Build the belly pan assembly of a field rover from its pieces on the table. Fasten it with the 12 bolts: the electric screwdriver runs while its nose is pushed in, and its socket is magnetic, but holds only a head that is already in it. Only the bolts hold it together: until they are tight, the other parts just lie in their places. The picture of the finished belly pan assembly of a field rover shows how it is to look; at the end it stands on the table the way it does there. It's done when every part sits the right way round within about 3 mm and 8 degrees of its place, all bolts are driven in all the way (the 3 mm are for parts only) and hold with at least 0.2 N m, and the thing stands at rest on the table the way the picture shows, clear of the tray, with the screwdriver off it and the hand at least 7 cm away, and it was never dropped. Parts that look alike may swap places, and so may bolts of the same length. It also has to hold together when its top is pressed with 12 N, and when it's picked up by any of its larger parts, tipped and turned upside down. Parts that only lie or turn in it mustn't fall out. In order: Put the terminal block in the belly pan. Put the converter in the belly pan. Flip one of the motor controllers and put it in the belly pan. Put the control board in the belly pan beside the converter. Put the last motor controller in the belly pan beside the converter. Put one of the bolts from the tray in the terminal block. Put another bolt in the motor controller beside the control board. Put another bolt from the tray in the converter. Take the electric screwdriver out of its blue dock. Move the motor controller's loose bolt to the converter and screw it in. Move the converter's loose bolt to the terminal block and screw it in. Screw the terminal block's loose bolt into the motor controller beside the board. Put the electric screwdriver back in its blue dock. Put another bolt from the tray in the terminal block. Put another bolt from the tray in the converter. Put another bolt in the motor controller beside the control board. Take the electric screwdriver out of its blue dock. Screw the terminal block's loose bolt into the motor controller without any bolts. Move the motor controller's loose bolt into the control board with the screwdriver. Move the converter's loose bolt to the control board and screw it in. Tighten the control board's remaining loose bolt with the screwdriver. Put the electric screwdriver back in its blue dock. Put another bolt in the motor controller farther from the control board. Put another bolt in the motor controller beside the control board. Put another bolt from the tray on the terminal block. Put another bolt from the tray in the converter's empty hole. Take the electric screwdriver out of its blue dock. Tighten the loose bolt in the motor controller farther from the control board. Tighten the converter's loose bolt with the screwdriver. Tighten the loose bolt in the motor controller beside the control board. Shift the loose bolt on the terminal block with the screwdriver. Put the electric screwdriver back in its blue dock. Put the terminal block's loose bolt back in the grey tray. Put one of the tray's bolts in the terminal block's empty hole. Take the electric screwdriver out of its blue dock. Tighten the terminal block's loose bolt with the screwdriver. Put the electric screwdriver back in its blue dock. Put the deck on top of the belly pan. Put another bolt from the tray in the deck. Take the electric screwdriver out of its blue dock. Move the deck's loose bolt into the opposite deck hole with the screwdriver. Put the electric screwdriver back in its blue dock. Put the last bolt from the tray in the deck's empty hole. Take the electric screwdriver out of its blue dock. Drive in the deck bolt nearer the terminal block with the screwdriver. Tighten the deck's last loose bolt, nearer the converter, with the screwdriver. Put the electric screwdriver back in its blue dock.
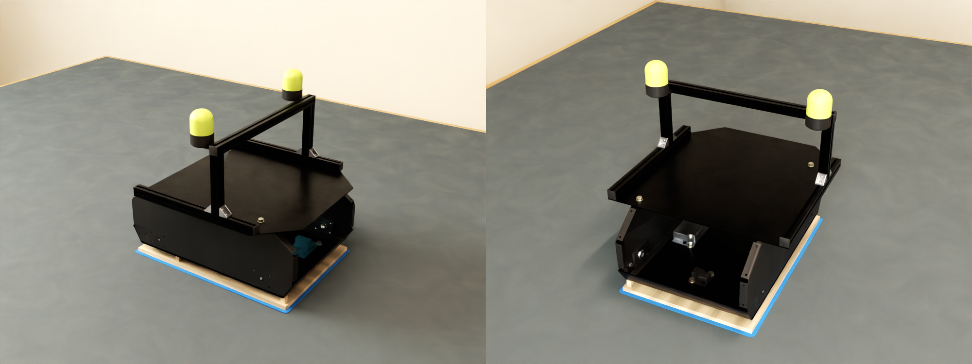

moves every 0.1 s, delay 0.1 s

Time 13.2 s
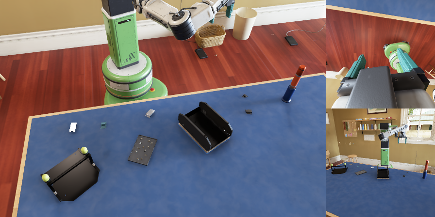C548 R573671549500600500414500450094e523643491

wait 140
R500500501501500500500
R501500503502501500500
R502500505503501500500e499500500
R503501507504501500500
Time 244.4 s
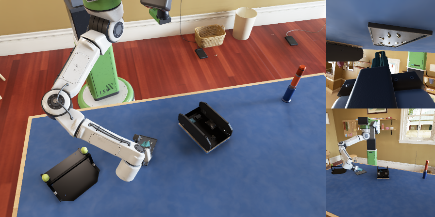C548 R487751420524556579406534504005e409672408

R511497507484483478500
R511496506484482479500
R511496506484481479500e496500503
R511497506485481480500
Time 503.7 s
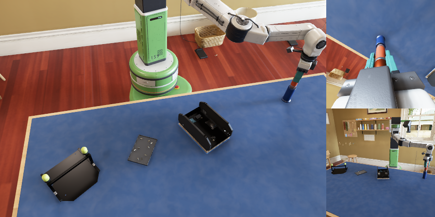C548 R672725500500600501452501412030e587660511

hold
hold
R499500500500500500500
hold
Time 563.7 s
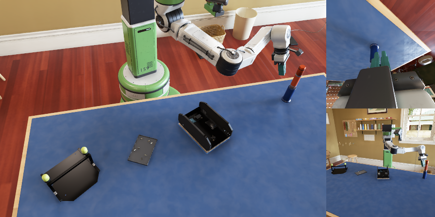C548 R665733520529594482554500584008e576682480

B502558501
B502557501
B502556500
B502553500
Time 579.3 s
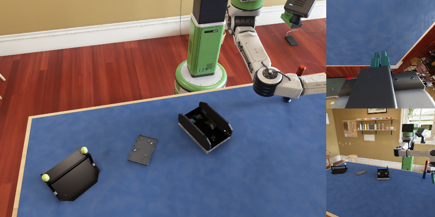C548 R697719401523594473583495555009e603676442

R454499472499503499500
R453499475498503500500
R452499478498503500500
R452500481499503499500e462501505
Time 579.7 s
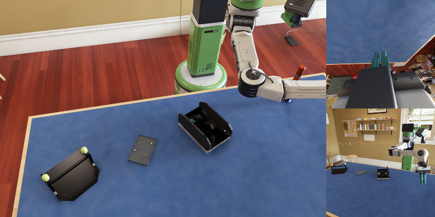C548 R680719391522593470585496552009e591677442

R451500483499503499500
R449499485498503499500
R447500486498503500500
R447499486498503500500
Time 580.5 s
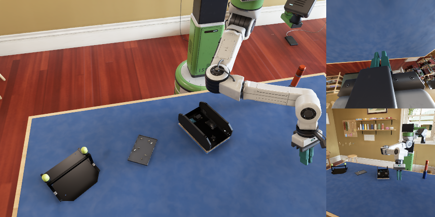C548 R636719377522591464590496544009e559679450

R447501487498503499500
R446501487499503499500e473501517
R447500487499503499500
R448500487498503499500
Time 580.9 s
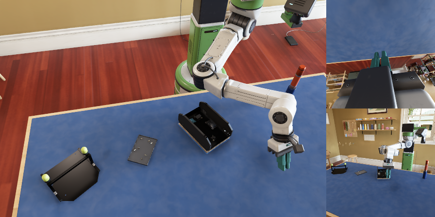C548 R611719370522589461591495540009e544681459

R447501488498503500500
R447501489497503500500e480500516
R448501492497503499500
R448501495497503499500
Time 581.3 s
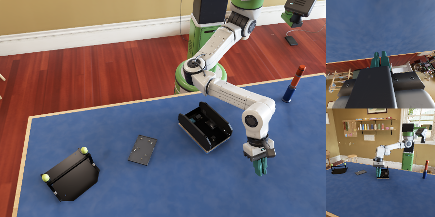C548 R591719366521588457593496537009e538681464

R448502497496503499500
R448504499496504499500
R448505501495504499500
R448506504494503499500e480509525
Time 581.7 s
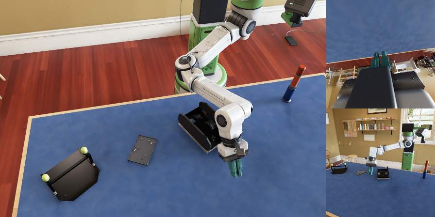C548 R569721364520585451595496532009e530684472

R447507509494503499500
R448509513493504499500
R451511515492504499500
R452513518492503499500
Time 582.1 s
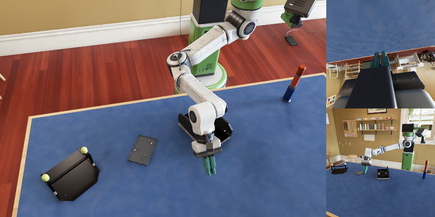C548 R546724369519579442596497528009e521690484

R453513521492503499500e485516539
R456513525492503499500e482502543
R459515528491503499500e479490546
R461515530491503499500e479481546
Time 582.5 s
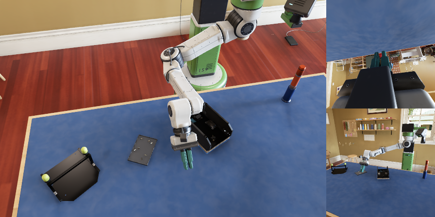C548 R525731379517570430597499523009e512694506

R461517531491503498500e481475542
R461515531490503498500e484466537
R460515532491503498500e487460529
R461514531491502498500e491453517
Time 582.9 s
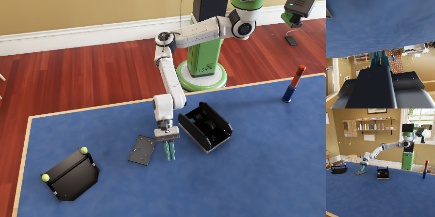C548 R510737391515561422598500519009e506685519

R461515530490503499500e495450503
R462516528491503499500e499467498
R470524522493502499500e500500500
R480535514496501499500e501528502
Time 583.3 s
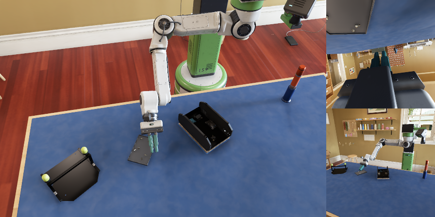C548 R493745403513550414599500515009e504667523

R488529505497500500500e502530499
R494521501
R499512500500500500500e503512497
hold
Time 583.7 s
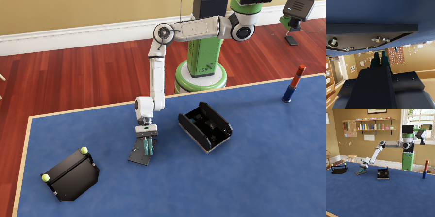C548 R488756406513547413599500515009e504677523

hold
hold
hold
hold
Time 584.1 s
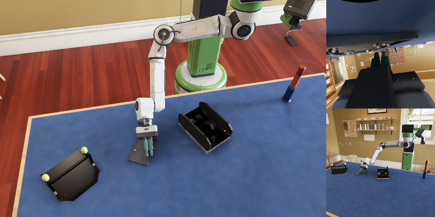C548 R489756406513547413599500515009e504678523

hold
R500500500
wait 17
R499499500
R493499499
R487500497500499500500e501498489
R484500497
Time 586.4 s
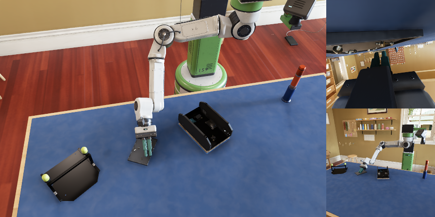C548 R487756405513547413599500515009e504678522

R485500497e502503490
R487499498
R491503499e502506495
R495503499
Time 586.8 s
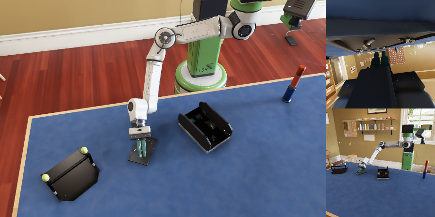C548 R481757404514547413599500516009e505678517

R497504500e501509501
R499504501
R499503501e501508503
R500503500
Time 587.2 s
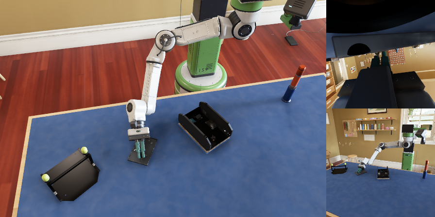C548 R480758404514547413599500515009e506682517

R500503500e501507501
R501501499
hold
R500500500
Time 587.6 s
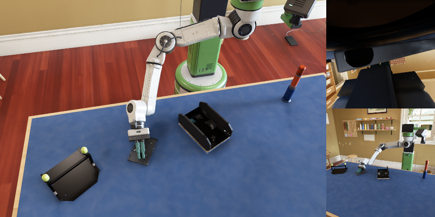C548 R480759404514547413599500515009e506684518

hold
hold
R500500500500499500491
hold
R500500500500500500500
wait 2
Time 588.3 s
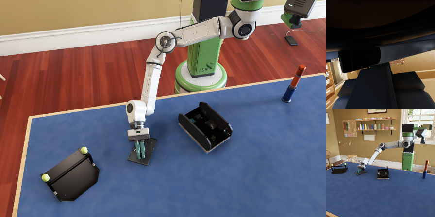C548 R480759404514547413599500516007e506684517

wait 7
R500500500500500500514
R500500500500500500503
hold
R500500501
hold
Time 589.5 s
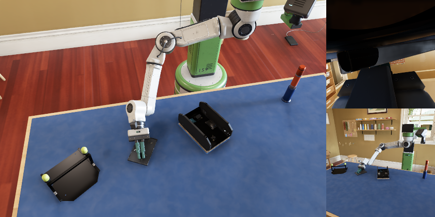C548 R480759404514546413599500516013e506684517

R499500501e500504503
hold
hold
R501500500
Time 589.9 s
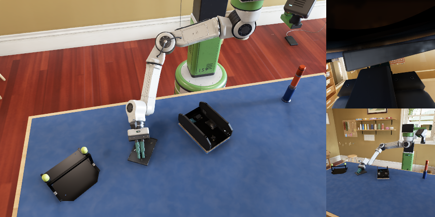C548 R480759404514547413599500516008e506685518

hold
hold
hold
R500500500500500500492
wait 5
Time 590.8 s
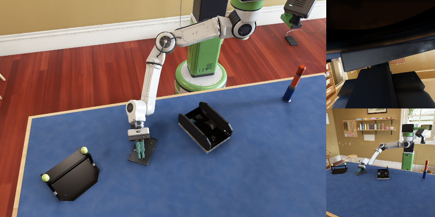C548 R480759404514547413599500516005e506685518

hold
hold
hold
hold
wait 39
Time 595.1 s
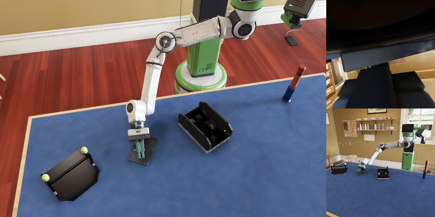C548 R480759404514546413599500516005e506685518

hold
hold
hold
hold
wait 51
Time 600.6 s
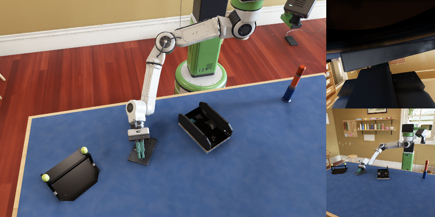C548 R480759404514546413599500516005e506685518

hold
hold
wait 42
R500498500
R500489501
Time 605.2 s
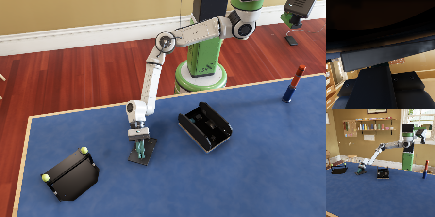C548 R480759404514547413599500516005e506685518

R500478501
R499466500
R499459499
R500455498
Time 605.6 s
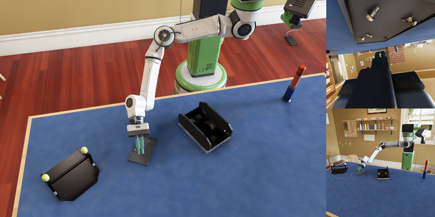C548 R479746404514547413599500516005e504675522

R500454498
R500453498
R499454499e502460501
R500459500
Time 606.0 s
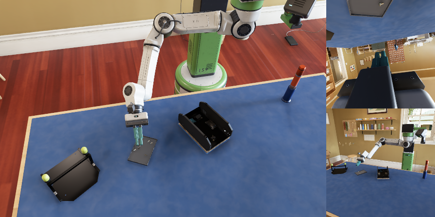C548 R479729404514547413599500516005e504664524

R501465500
R500474500
R500483501
R500492501
